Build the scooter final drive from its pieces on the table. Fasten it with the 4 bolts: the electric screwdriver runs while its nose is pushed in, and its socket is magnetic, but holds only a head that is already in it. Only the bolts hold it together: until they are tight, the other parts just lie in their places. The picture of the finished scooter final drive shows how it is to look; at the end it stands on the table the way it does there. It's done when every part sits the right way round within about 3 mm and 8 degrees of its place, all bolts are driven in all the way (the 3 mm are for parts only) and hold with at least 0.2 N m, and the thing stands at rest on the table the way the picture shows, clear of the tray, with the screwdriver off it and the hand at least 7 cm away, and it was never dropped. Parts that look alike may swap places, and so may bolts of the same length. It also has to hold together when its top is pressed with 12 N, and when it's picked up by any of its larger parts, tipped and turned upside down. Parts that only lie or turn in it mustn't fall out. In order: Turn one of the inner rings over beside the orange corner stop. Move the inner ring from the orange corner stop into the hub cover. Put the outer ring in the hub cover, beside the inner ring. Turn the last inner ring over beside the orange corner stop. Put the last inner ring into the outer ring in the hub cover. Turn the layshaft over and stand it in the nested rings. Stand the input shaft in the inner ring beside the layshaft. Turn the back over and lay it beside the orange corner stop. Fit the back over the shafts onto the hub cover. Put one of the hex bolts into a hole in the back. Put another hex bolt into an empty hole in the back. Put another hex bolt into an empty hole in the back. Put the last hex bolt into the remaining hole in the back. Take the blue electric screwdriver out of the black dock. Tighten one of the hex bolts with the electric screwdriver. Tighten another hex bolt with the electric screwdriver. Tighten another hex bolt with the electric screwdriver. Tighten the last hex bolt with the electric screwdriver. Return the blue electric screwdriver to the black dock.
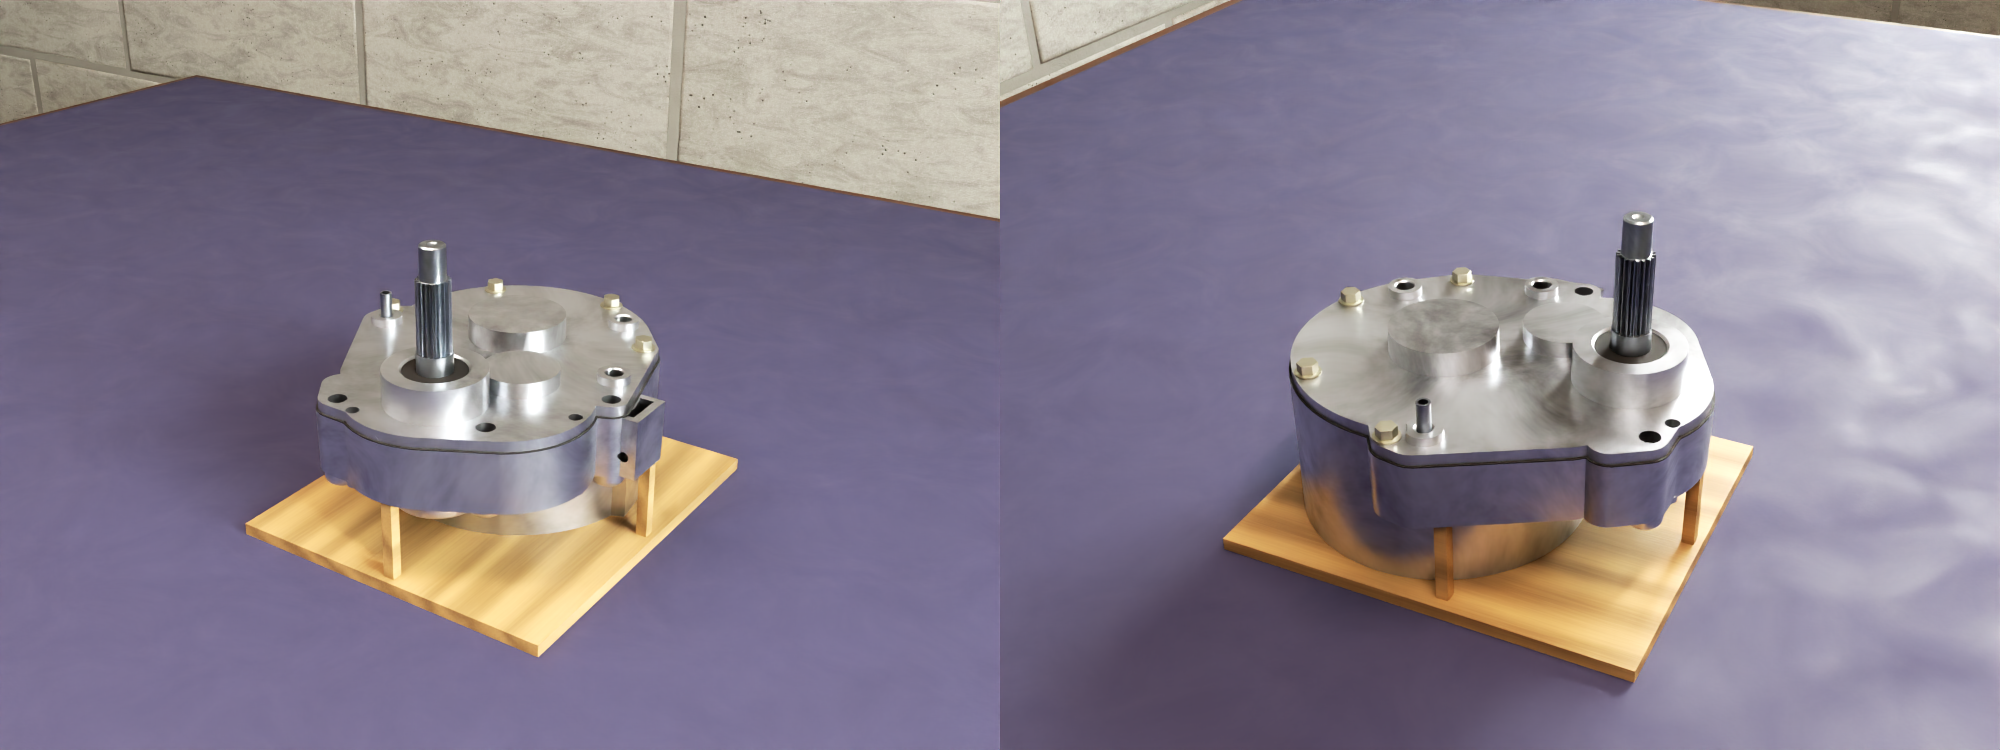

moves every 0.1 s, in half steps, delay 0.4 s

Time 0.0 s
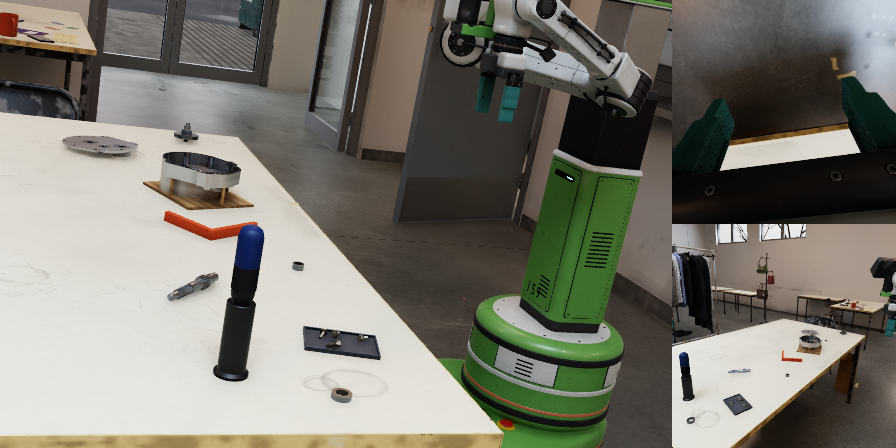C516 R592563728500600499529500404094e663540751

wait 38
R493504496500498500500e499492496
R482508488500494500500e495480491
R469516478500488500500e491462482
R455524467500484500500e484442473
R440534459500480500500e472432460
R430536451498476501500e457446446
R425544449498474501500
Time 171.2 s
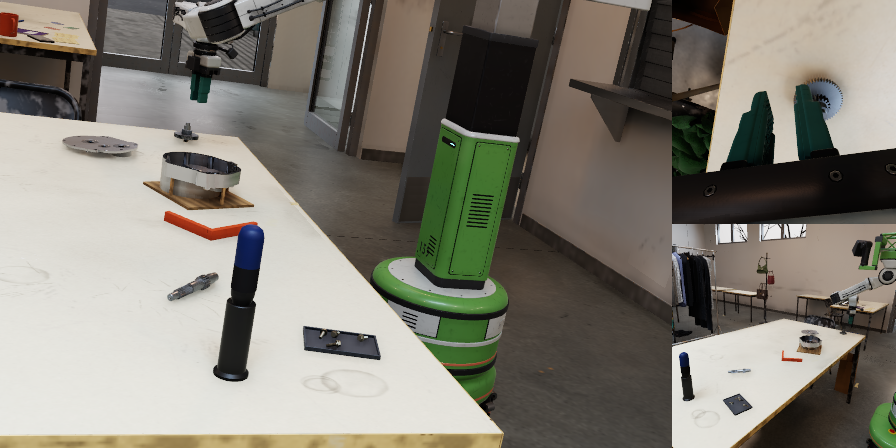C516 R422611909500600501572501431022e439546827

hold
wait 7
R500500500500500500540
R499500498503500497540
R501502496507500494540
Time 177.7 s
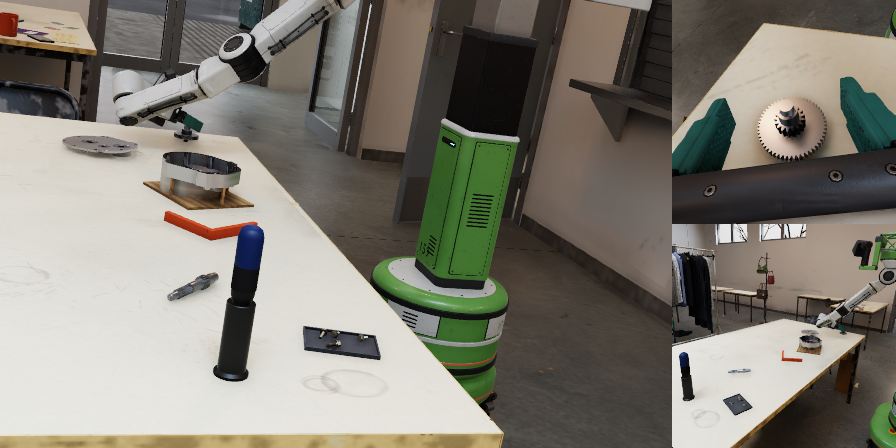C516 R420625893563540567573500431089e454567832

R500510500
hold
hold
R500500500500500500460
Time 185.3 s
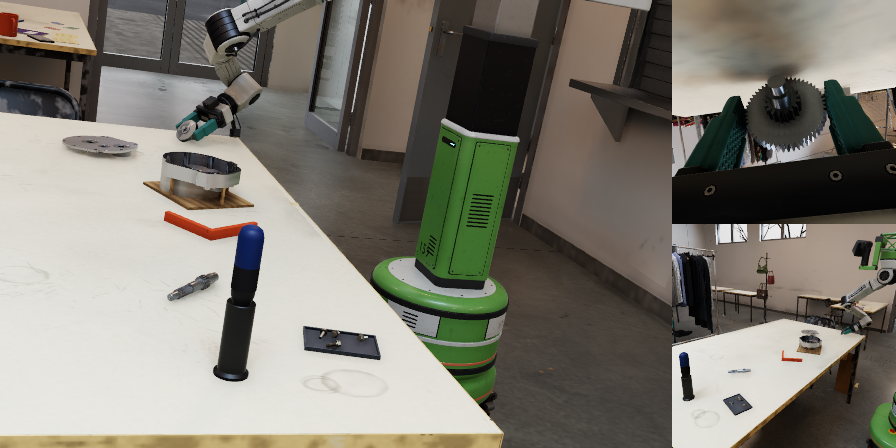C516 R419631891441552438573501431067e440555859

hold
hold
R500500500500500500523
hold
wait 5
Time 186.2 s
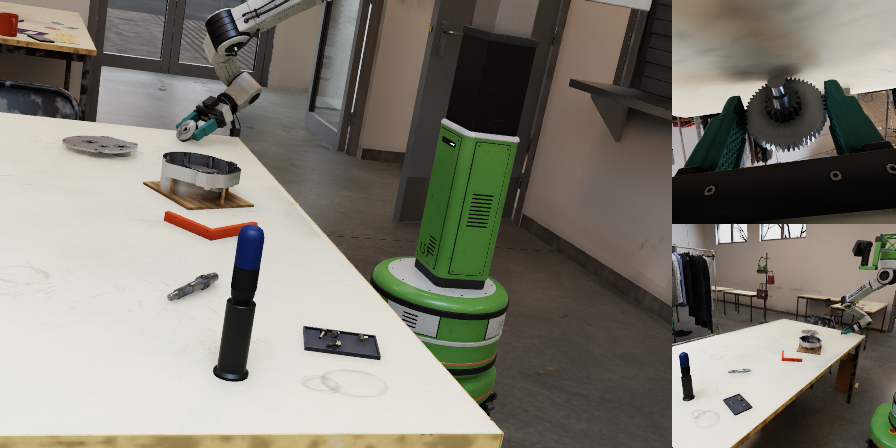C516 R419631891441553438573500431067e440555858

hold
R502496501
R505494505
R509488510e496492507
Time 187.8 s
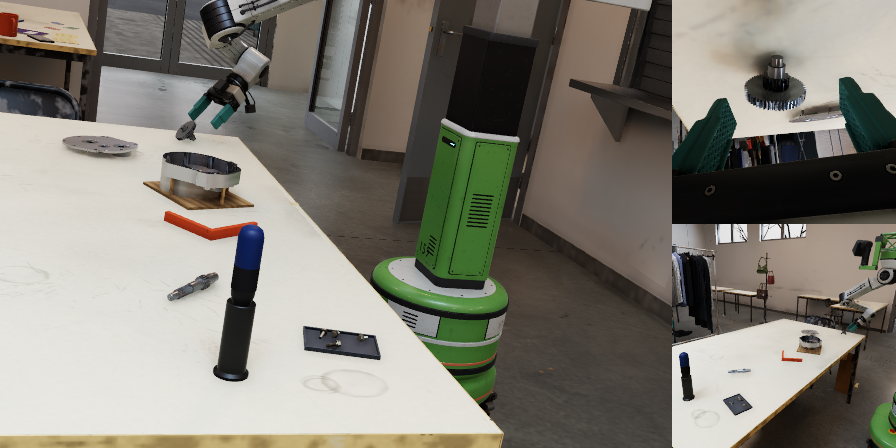C516 R428623900453573451572500431090e436548855

R498472499528498473500
R496472495528500473500e511494430
R493470491528500473500
R489470491526500476500
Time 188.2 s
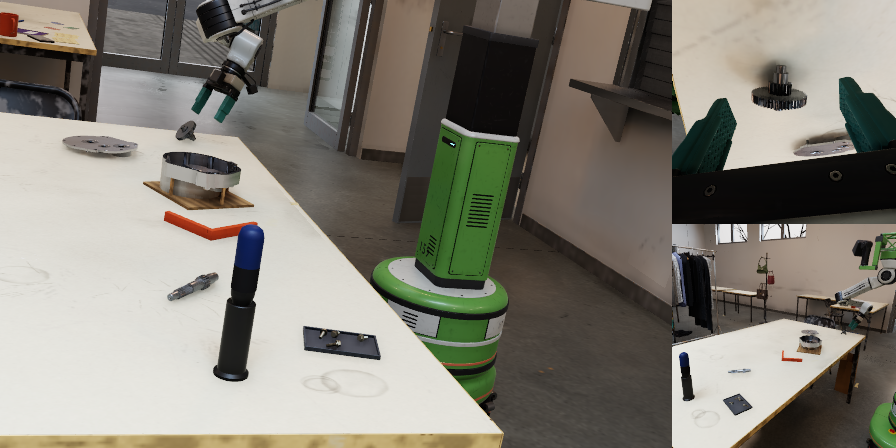C516 R430619903468589467572501431090e436546842

R489474491523500479500
R491482492518500484500
R493486491513500488500
R496492495
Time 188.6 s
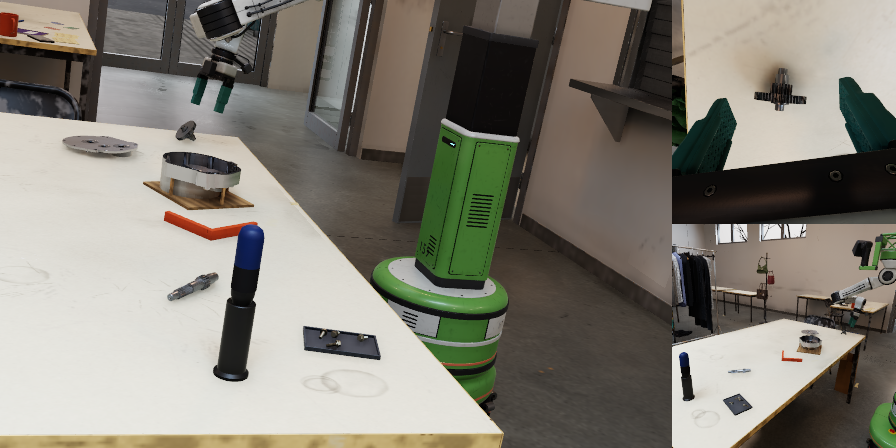C516 R428612901488599488573500432090e439545825

R498496499501500498500
hold
R500500500
hold
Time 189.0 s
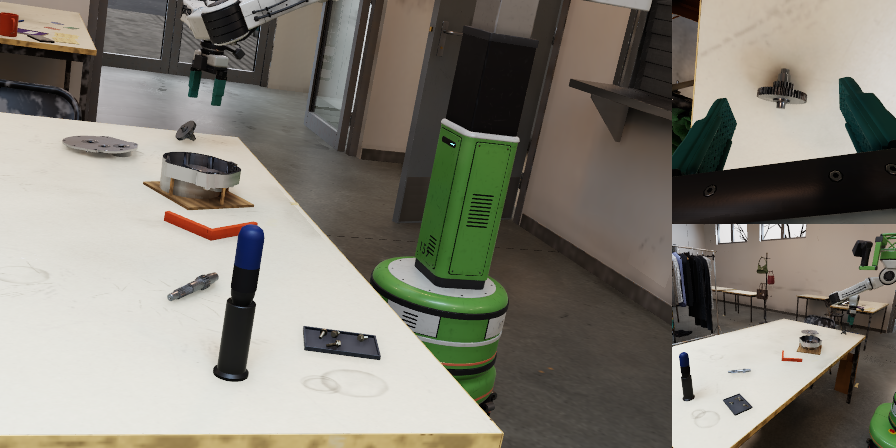C516 R427608900499600500573501432090e442546818

hold
hold
hold
hold
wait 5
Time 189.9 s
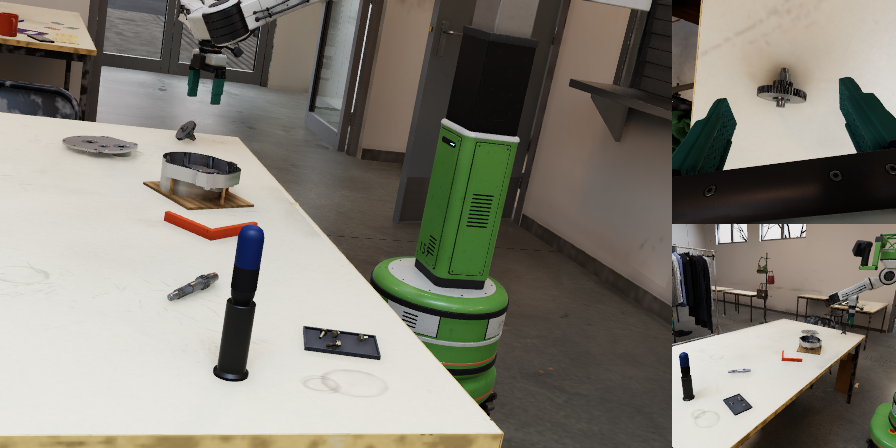C516 R426608900499600500573500432090e442546818

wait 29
R500498500
Re495504497
hold
Re491518496
Re489522497
Re487528498
R500496500e487524498
Re489522499
Re489522499
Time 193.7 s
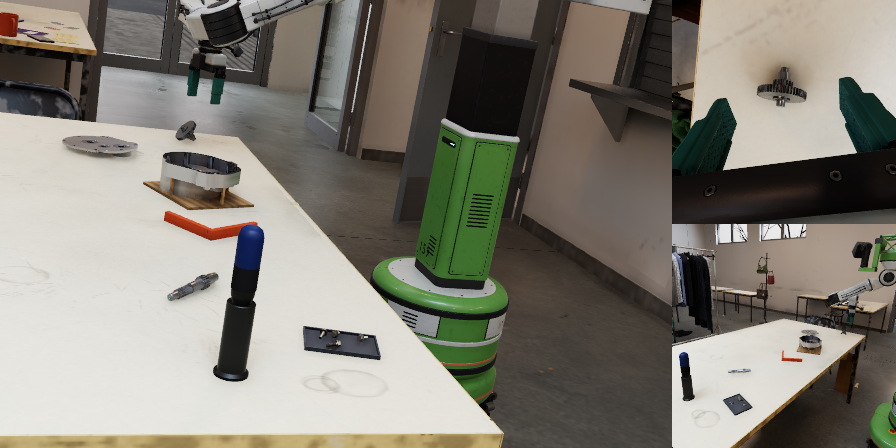C516 R426608900499600500573501432090e441549818

Re491520498
R500500500e492520500
hold
Re494514500
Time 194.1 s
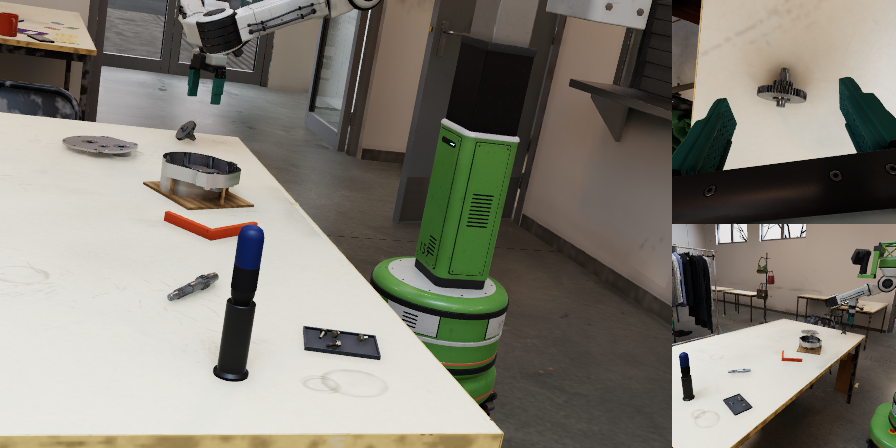C516 R426608900499600500573501432090e438554818

R500500500
hold
hold
hold
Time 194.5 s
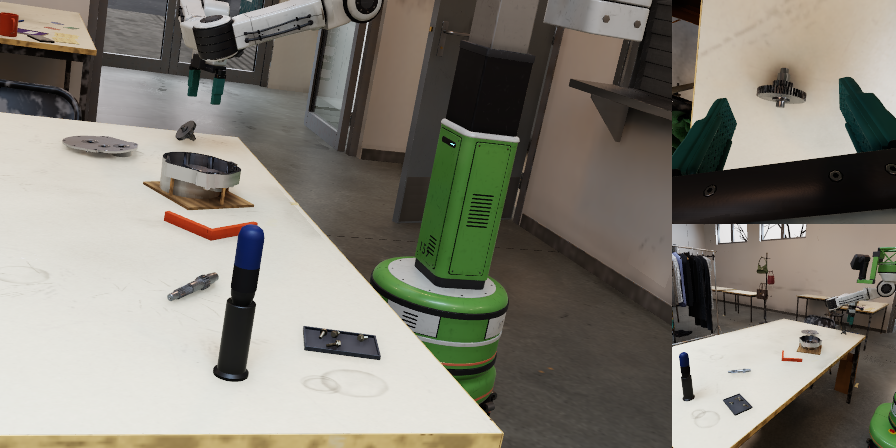C516 R427608900499600500573500432090e437556818

R500502500
hold
hold
hold
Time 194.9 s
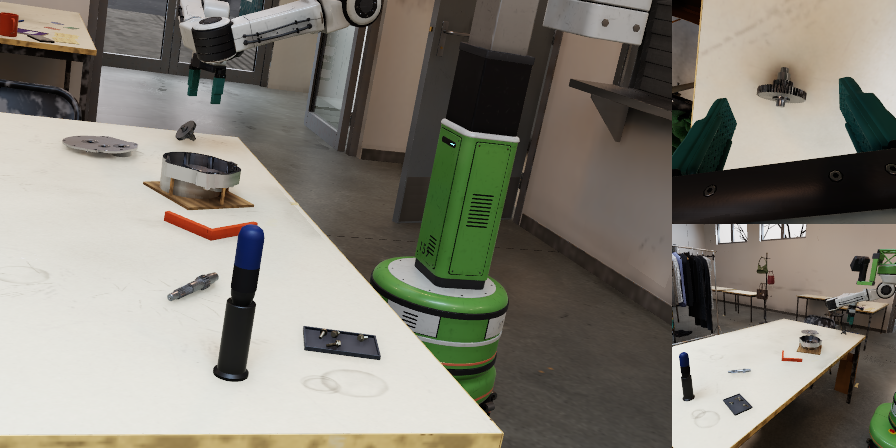C516 R427608900499600500573501432090e437557818

hold
R500500500502500499460
R498500499503502497500
R495502497505502495500
R491506496510504491500
R486510494516506485500
R481510491521510479500
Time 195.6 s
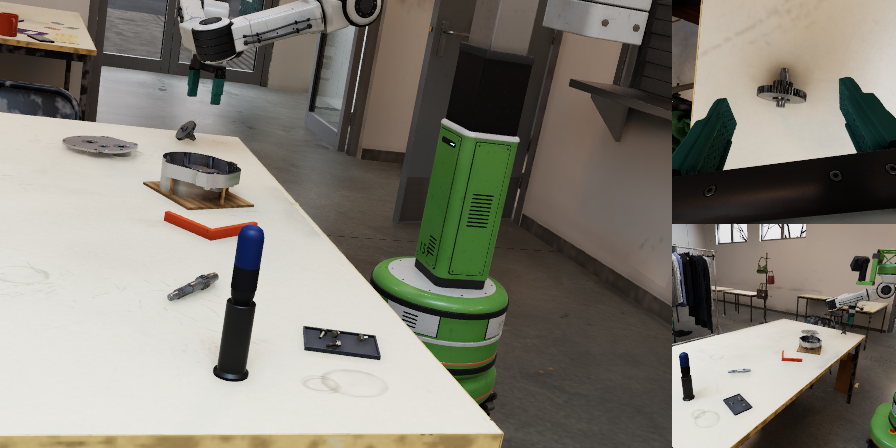C516 R426608900499600500573501432090e437558818

R476508490524512474500
R476506488525512472500
R476504488525512472500
R474502489525512472500
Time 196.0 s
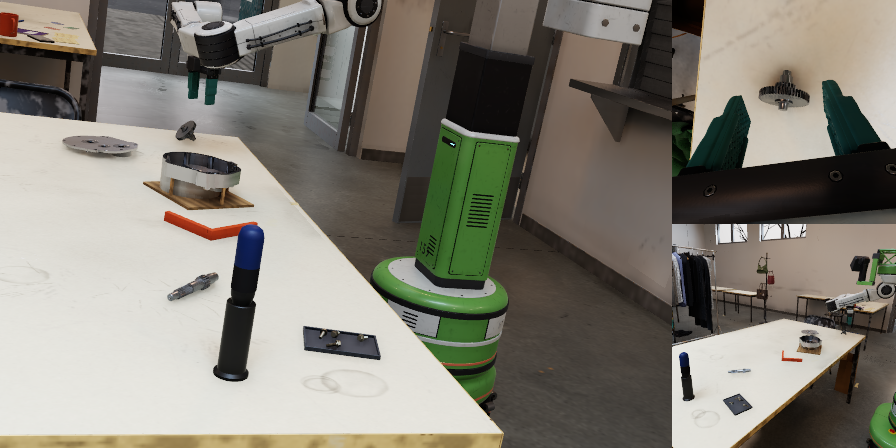C516 R425609899506600507571500429059e440560815

R475502486523512473500
R475504486523512471500
R475506484521512471500
R475510484520512469500
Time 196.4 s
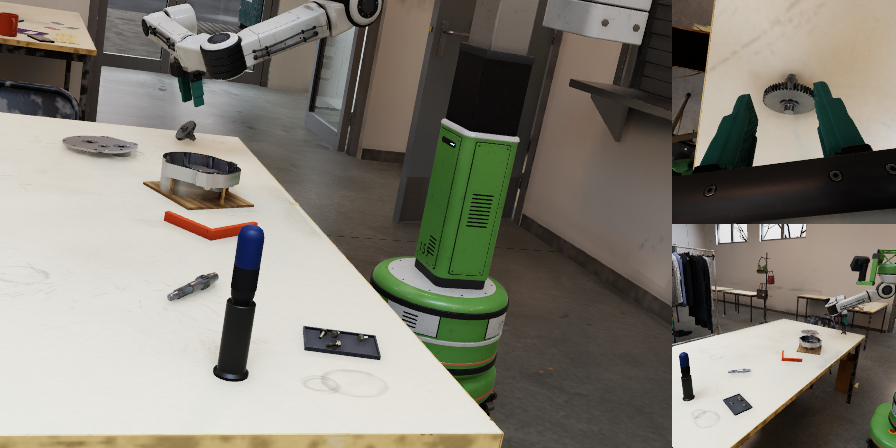C516 R419611896529593524564500423050e445567812

R477514486520512469500
R479524485520512469500
R477534484518512470500
R477542486515510473500
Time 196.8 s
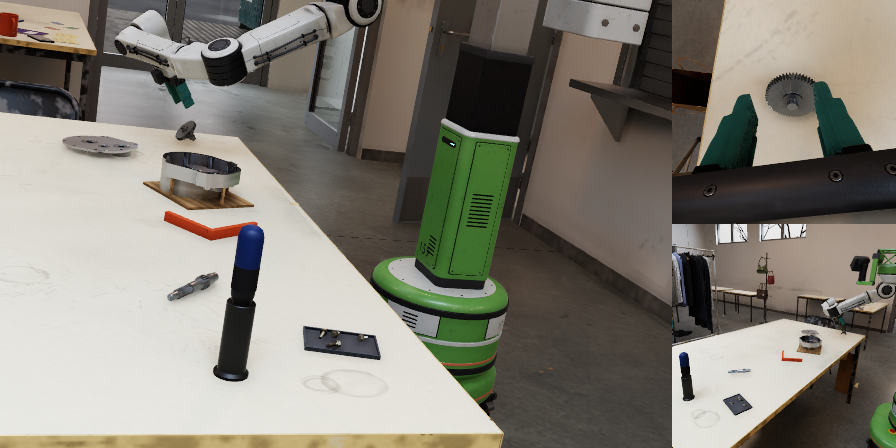C516 R414612893550579535556500417050e444570817

R480546489512508476500
R487540491508506483500
R492530494505504488500
hold
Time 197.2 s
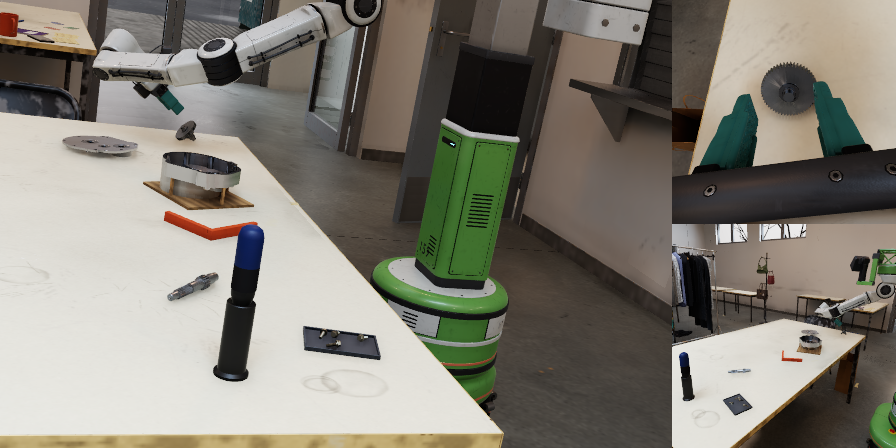C516 R409617890568562539550500413050e441570826

R498506501
hold
R500500500
hold
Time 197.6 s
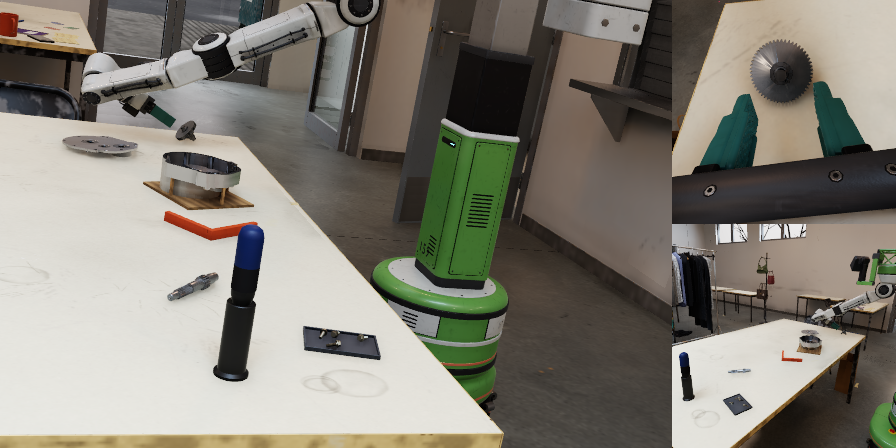C516 R406625888577549540546500411050e436569842

hold
R500500500500502500500
hold
R501500502500500500500
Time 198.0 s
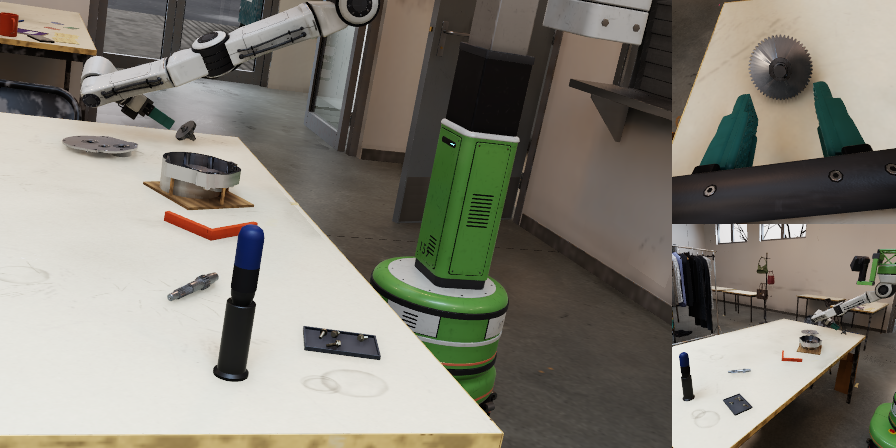C516 R406625888578549540546499411050e435569844

hold
hold
hold
hold
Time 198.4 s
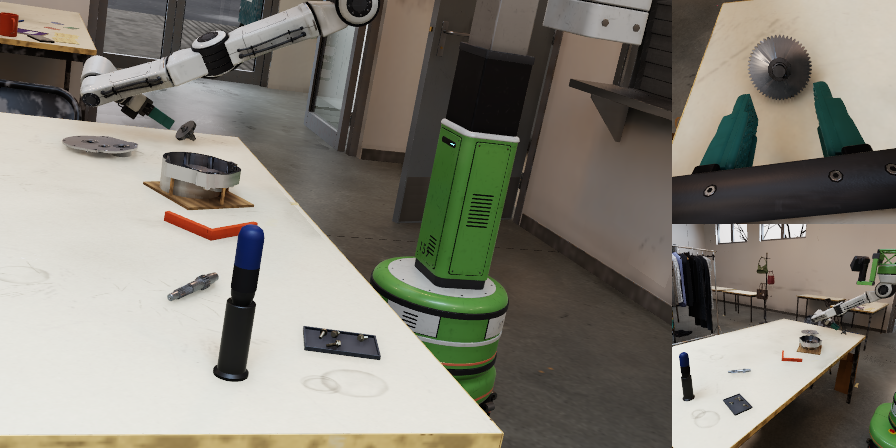C516 R406625888578549539545499411050e435569845

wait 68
R502500501499500502480
R507500504497500505500
R517502508495500510500
R527504513494500514500e521516436
R532506518492498517500
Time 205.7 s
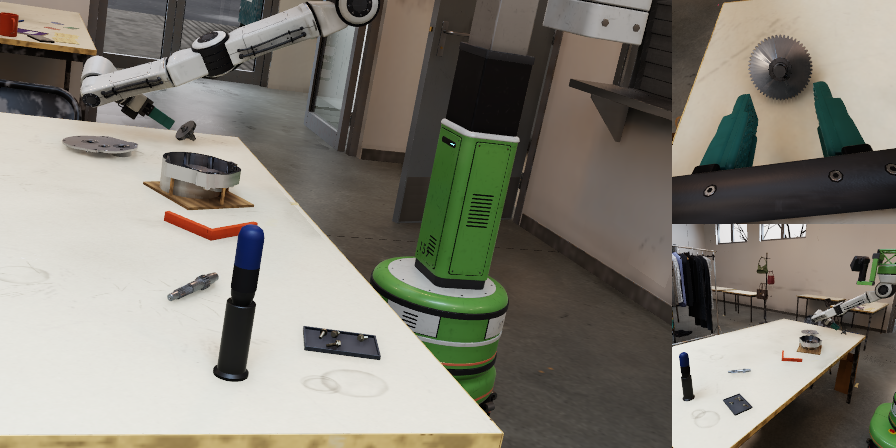C516 R406625888578549539545499411050e436569844

R532508518492498517500
R528508517494498514500
R520506511495498510500
R513504509
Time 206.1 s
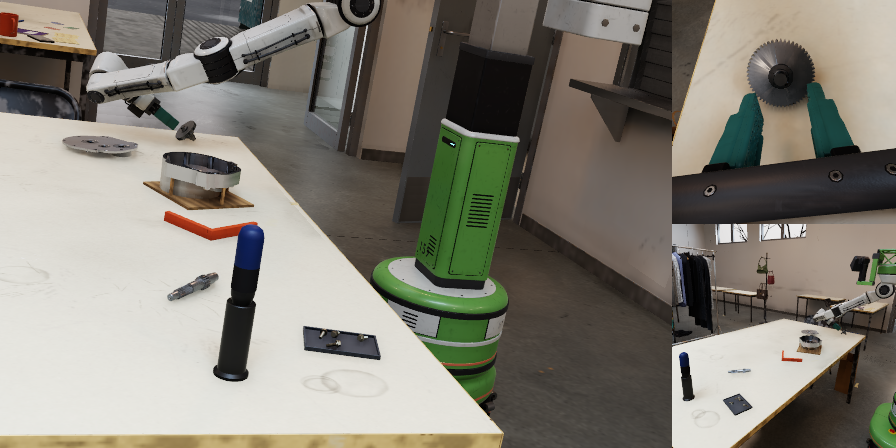C516 R410626890574557537545500411036e438571835

R507504504
R505504503
hold
hold
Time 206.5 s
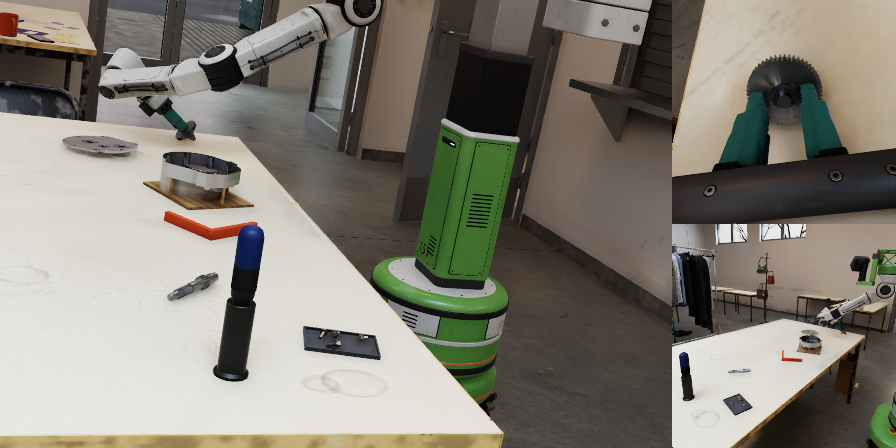C516 R415628893567565535547500412030e443574827

R500498500500500500470
hold
hold
hold
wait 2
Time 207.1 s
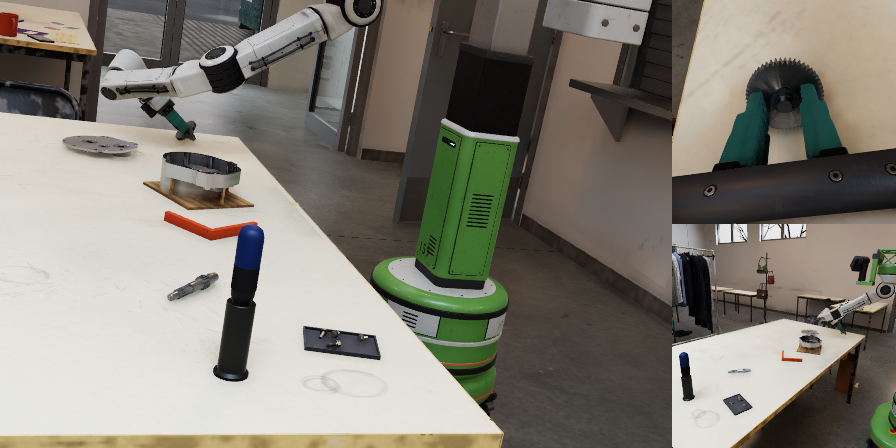C516 R416628894567565535547500412030e443575827

hold
hold
hold
hold
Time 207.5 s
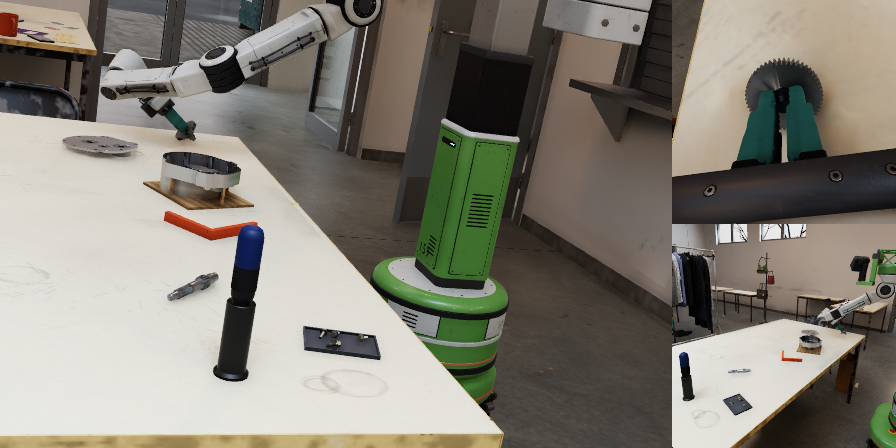C516 R416628894567565535547500412012e443575827

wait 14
R500496500
R501486498
R502468493501500502500
R504444486499496502500
R506428477499494502500
R510416462497490505500e511468430
R514412448496486507500e519458413
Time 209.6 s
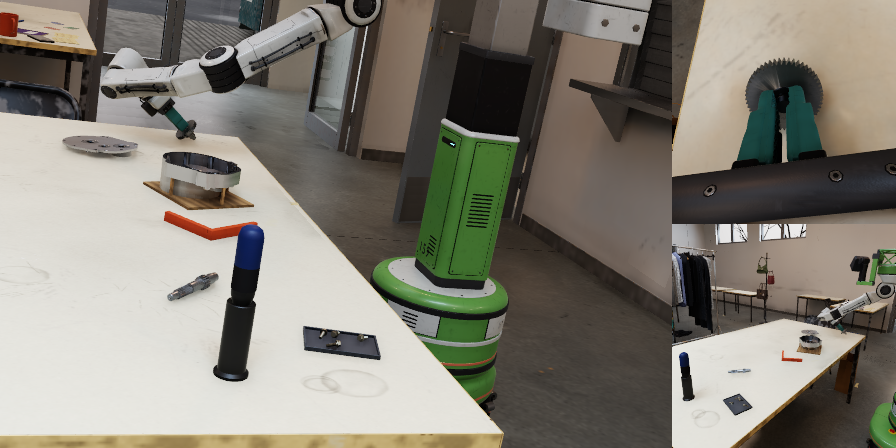C516 R416626893567566535547500412011e444575825

R519420434494482508500
R518434426492478509500e548478412
R519448413491476511500e557474407
R521462405491474511500e565460400
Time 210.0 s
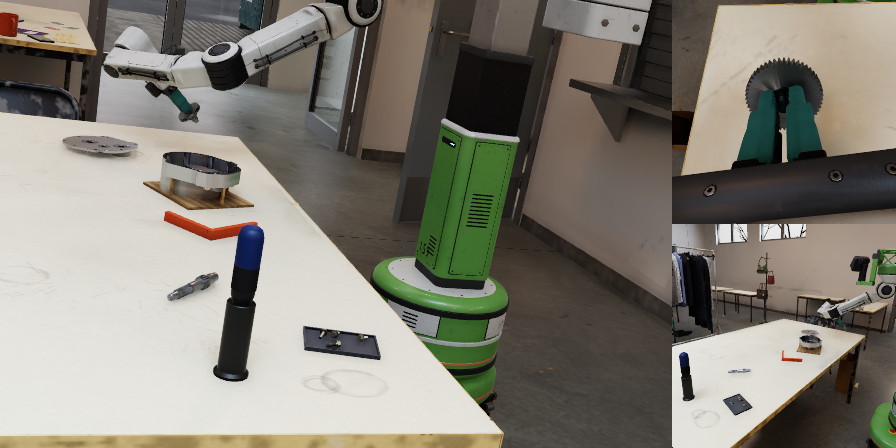C516 R418610886561570538553500415011e447569811

R524474402489474512500
R525482399487472512500e585474418
R525488399487472512500
R526494395486472510500
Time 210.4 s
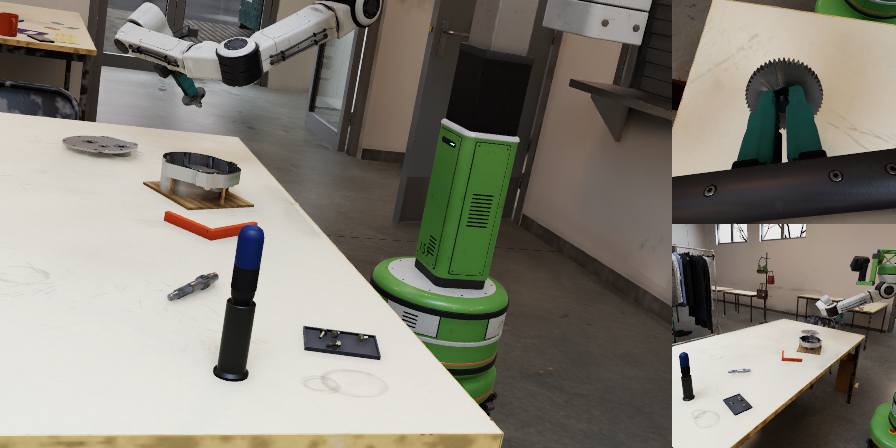C516 R422600871550576542565500424011e454565797

R526498395484472511500e595482446
R526498393484472509500
R526496395484472509500
R527498397484472509500e590480466
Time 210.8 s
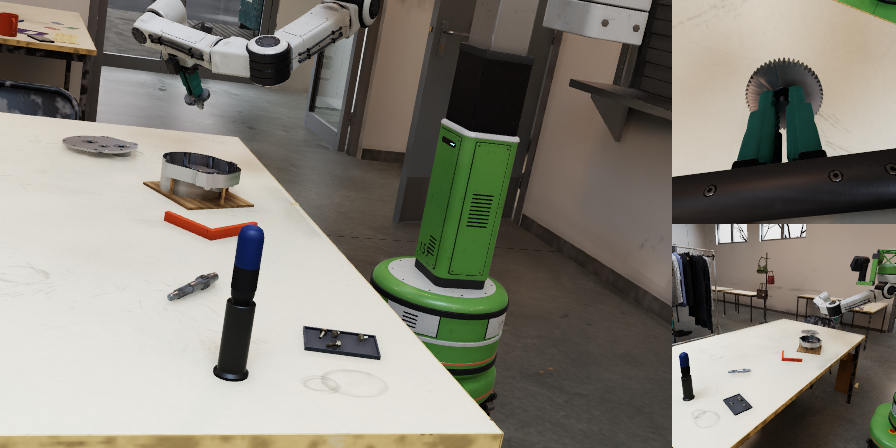C516 R428597848531584543581500441011e477559777

R529498396481472507500
R532500395481472505500
R532500395483472505500e587478484
R532502393483472505500
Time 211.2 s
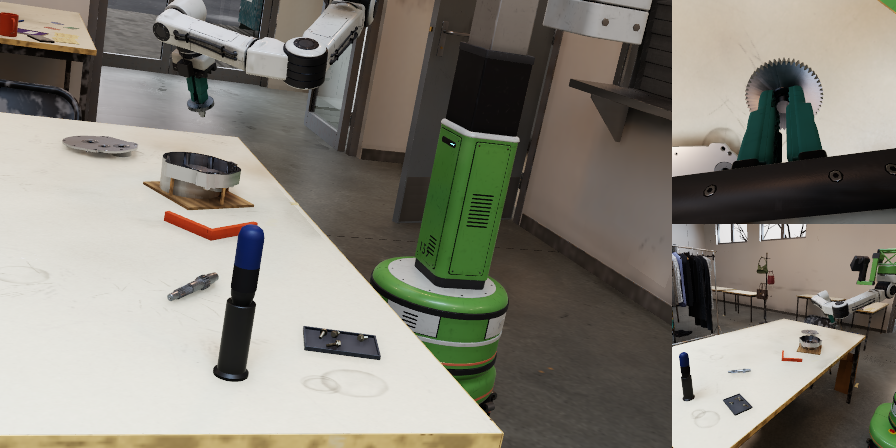C516 R432596828518590539590501456011e492557769

R533502391480472504500
R533502391480470504500e571478494
R533504389482470501500
R533508389482472501500
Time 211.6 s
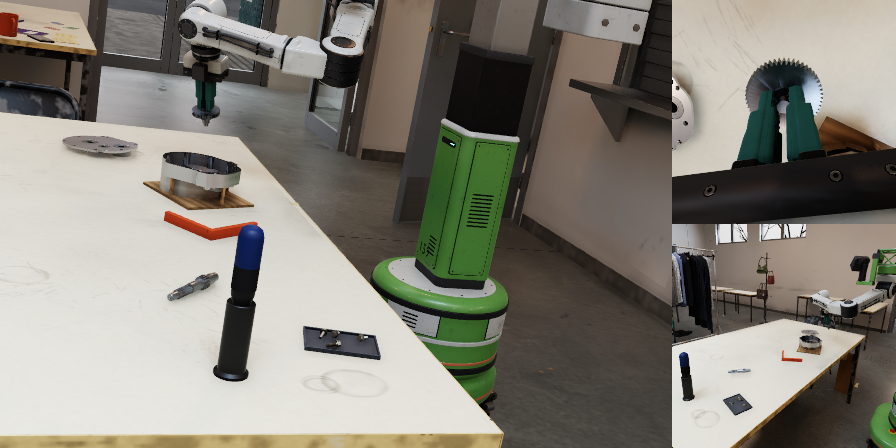C516 R440597803506596528598500478011e515551764

R531510389481472499500e546480501
R528512394481472499500
R524512408483476499500
R520510426485480498500
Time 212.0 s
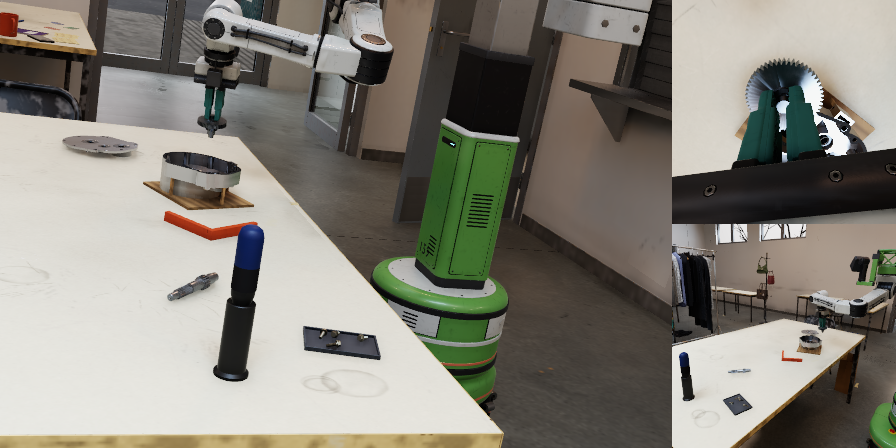C516 R446599780500599515600500499011e528548764

R516508448489486499500e513490501
R512506468494492500500
R506502484
hold
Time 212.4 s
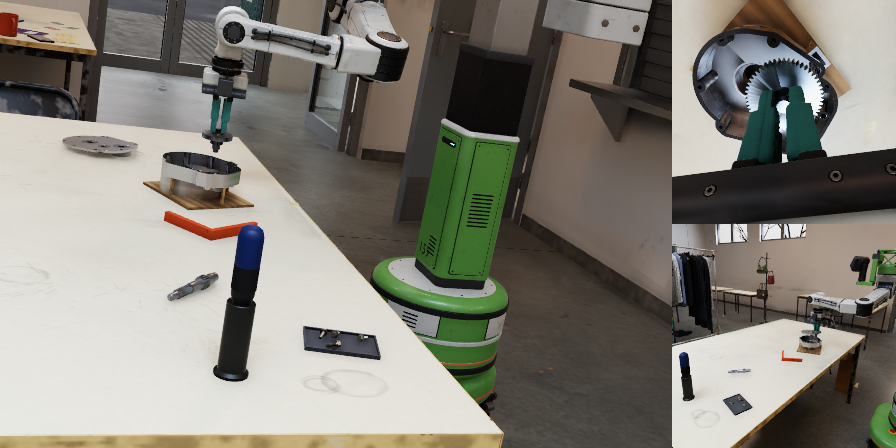C516 R452602760499600503599500517011e534545764

hold
hold
hold
hold
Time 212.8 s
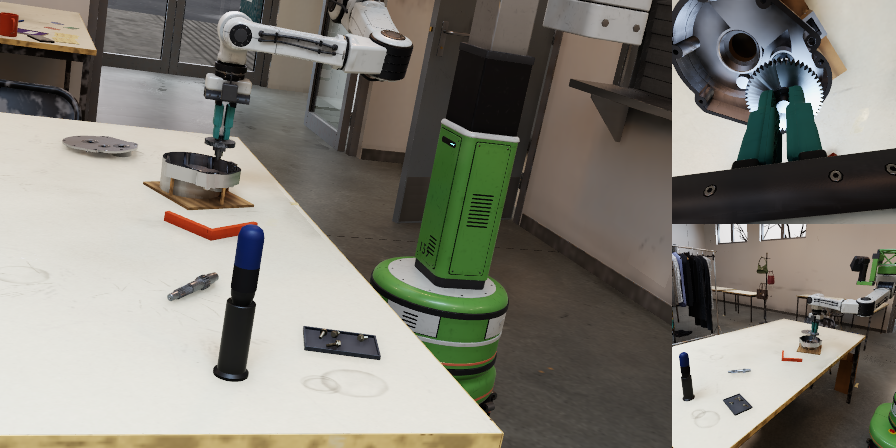C516 R453603756499600500598501520011e536545764

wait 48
R501500502
R499502502
R499504502501502502500
R500506500
R502510499
R501510502
R501508502
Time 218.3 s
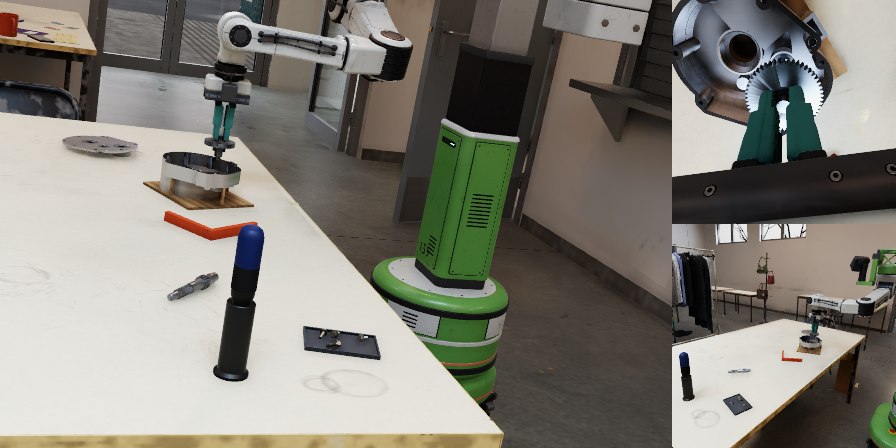C516 R453603756499600500598501520011e536545764

R501508502501500502500
R498510501
R498510501
R500508500
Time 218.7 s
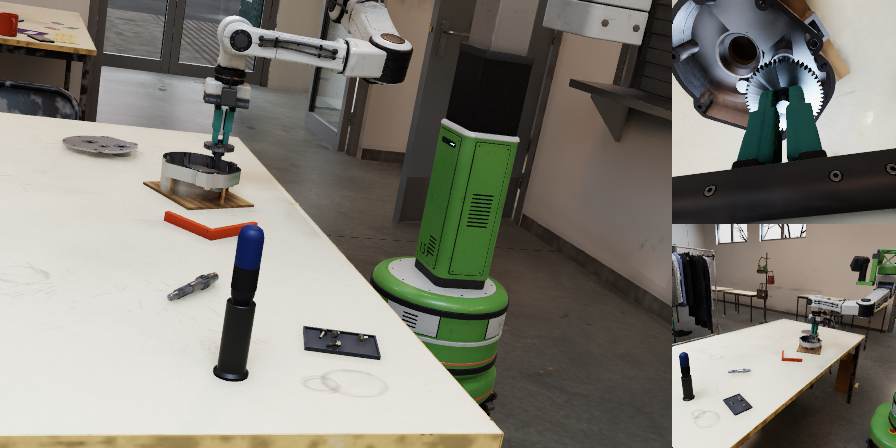C516 R453606756499600500598501519011e536547765

R500508500
R500508500
R501508502
R501508502
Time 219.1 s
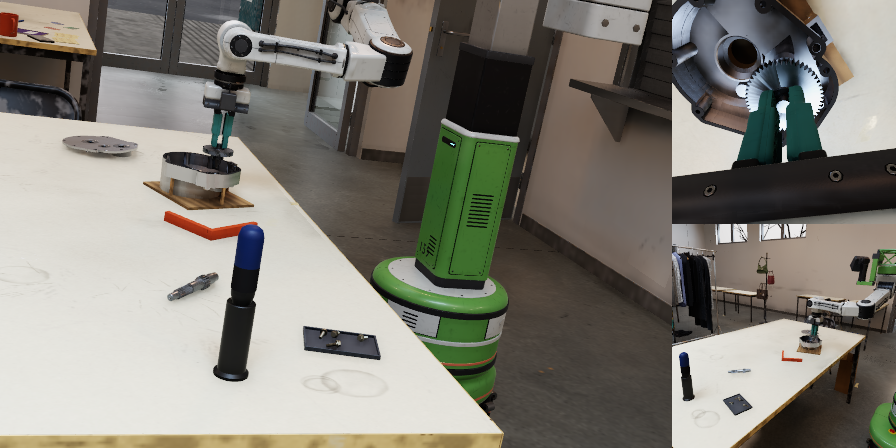C516 R453608756498600500598502519011e536548765

R501508502
R500508500
R500508500
R500508500
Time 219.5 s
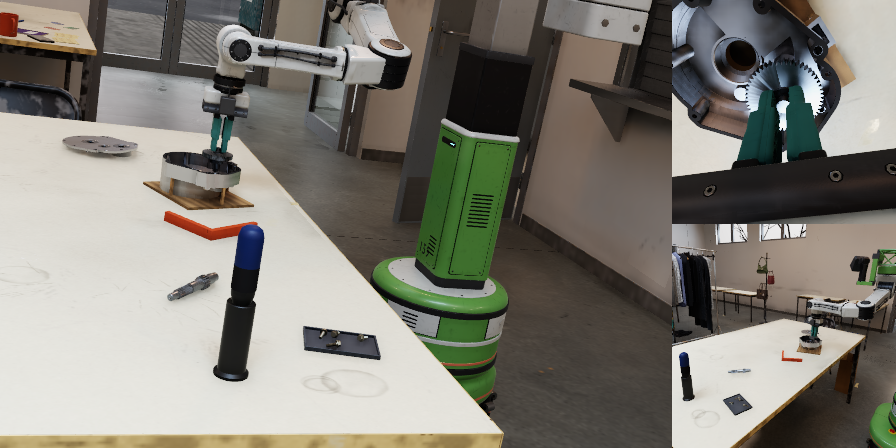C516 R453611756498600500598502519011e536550766

R500506500
R500504500
R498504501e498496499
R498504501
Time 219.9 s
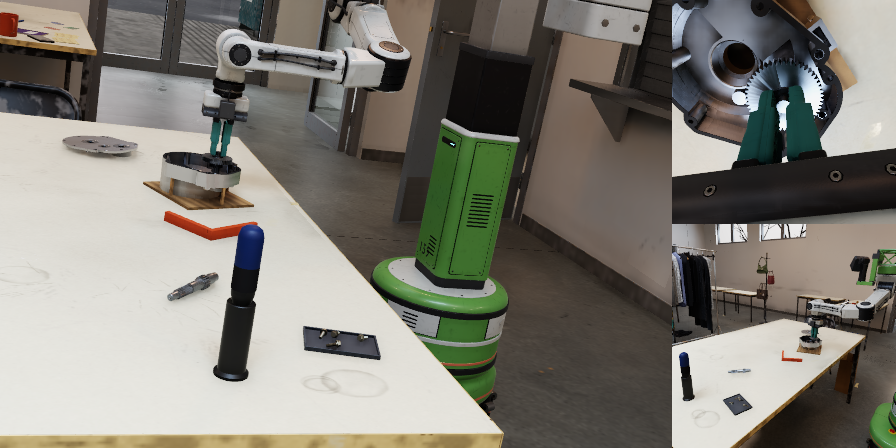C516 R453613757498600500598502519011e536551766

R500502500
R500502500
R500502500
R500502500
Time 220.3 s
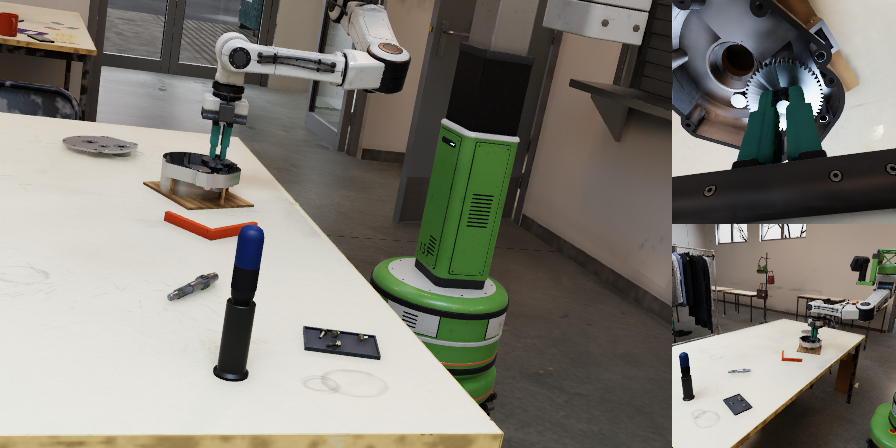C516 R453615757498600500598502519011e536551766

R500502500
R500504500
R501504502
R502506501
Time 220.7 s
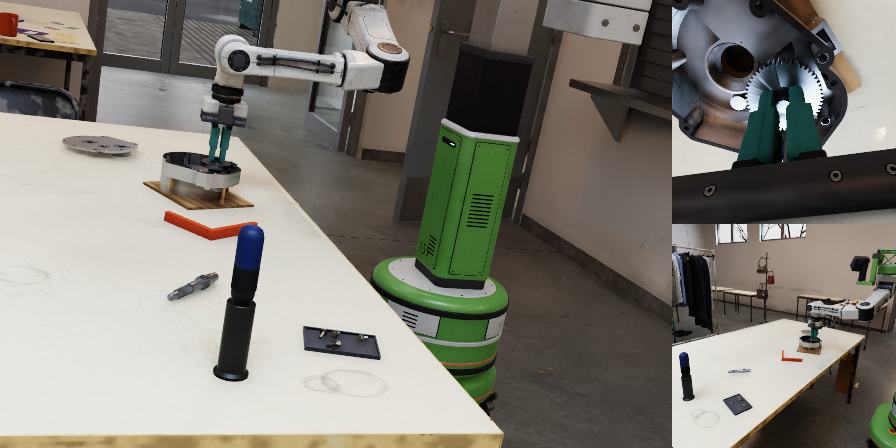C516 R453616756498600500598502519011e536552766

R502508501
R502512501
R500498500
hold
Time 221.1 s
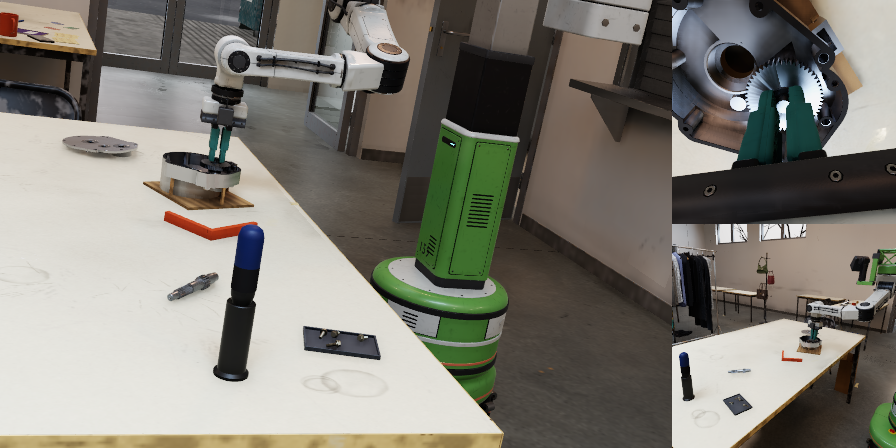C516 R453616756498600500598502519011e536552766

hold
R501498502
hold
hold
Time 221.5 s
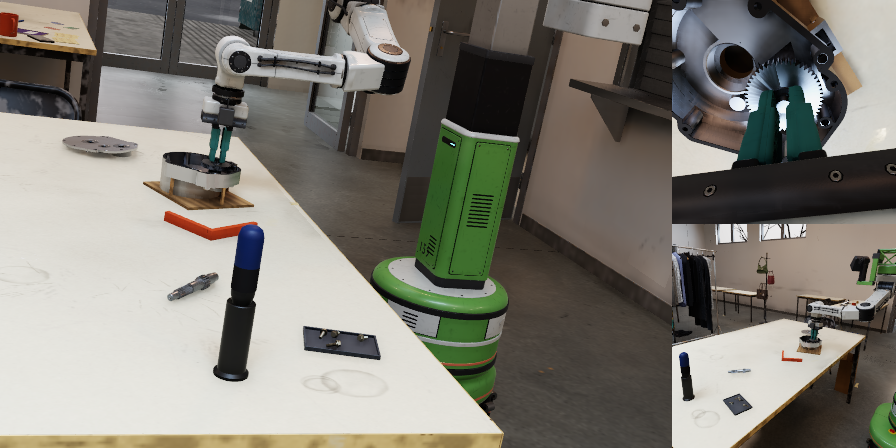C516 R453616756497600500598502519011e536552766

hold
hold
R501496502
hold
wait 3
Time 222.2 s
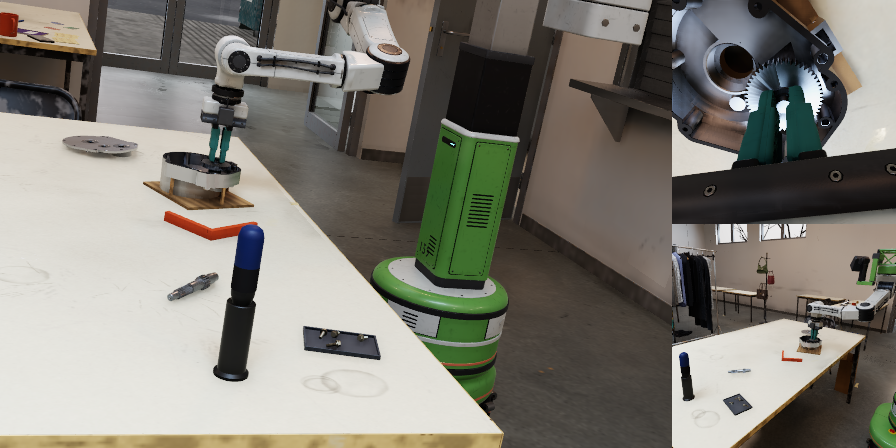C516 R453616756498600500598502519011e536552766

R500500500
R502502499
R500504500
R500506500
R500508500
R502510499
R500498500
hold
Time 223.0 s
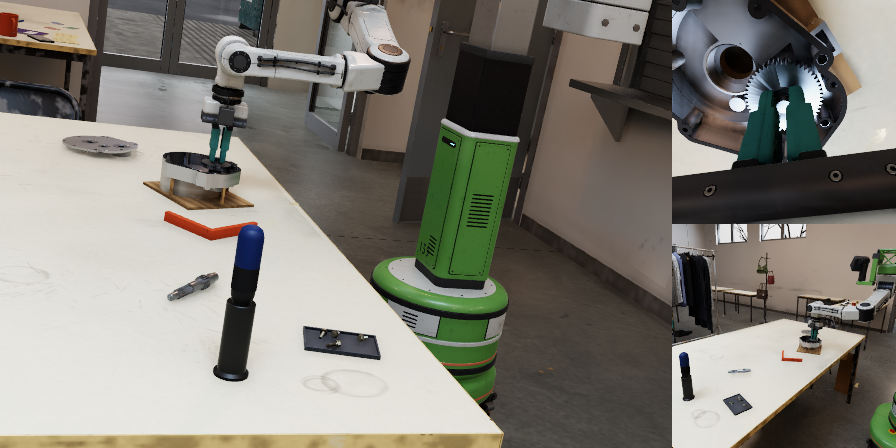C516 R453616757497600500598502519011e536552767

R500498500
hold
hold
hold
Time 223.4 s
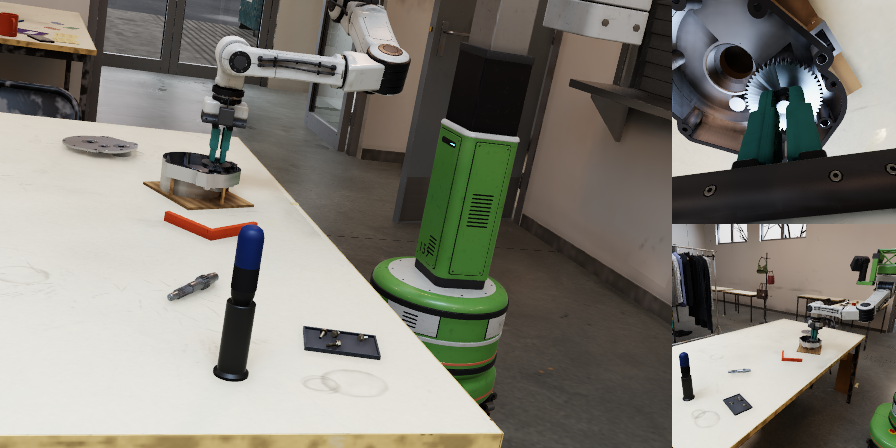C516 R453616756497600500598502519011e536552767

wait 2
R501496502
hold
R500496500
hold
R500498500
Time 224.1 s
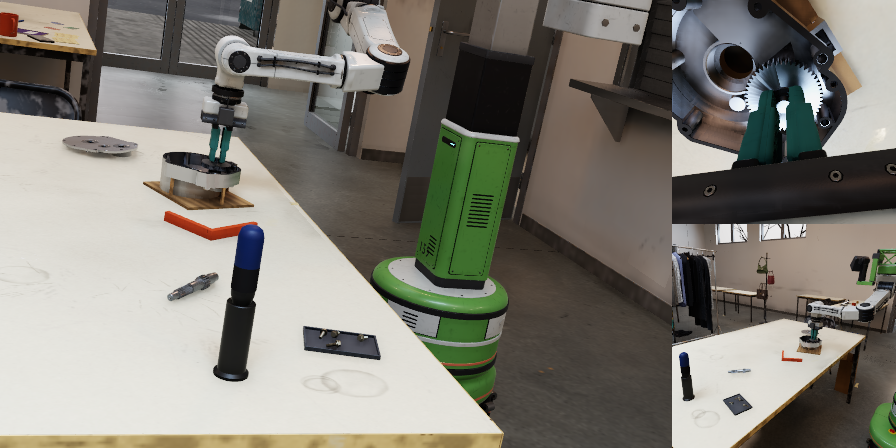C516 R453616757498600500598502519011e536552767

R500500500
R502502499
R502504499
hold
R500508500
R500510500
R500498500500500500500
